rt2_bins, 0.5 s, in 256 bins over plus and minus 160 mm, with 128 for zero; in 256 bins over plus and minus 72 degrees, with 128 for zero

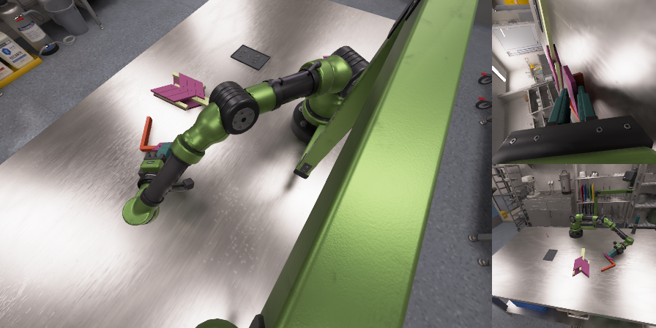R 359 352 788, 51 -77 -37, -21 31 -93, 19. Camera 11 450 1282, 21 -34 -92, -85 -52 0

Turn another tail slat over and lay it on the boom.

0 128 128 128 128 128 128 236
